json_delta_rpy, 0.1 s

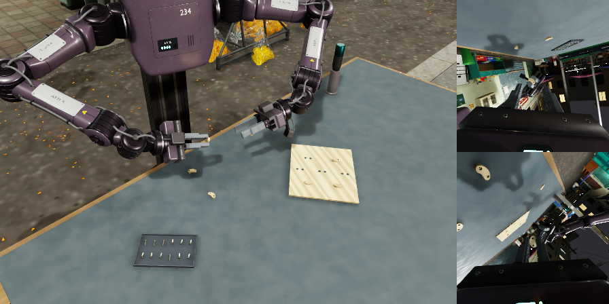R 453 -46 138, 0 96 -28, -75 18 64, 13. L 461 72 142, 0 -97 -24, 96 -7 29, 44. Base. Camera 1227 -329 772, -70 33 -64, 43 90 -1

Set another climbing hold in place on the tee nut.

{"right": {"position": {"x": -1.6, "y": 7.3, "z": 3.3}, "rotation": {"roll": 3.3, "pitch": 3.7, "yaw": -0.4}, "grip": 0.10}, "left": {"position": {"x": -4.3, "y": -11.3, "z": 3.3}, "rotation": {"roll": -2.8, "pitch": -2.8, "yaw": -0.3}}}
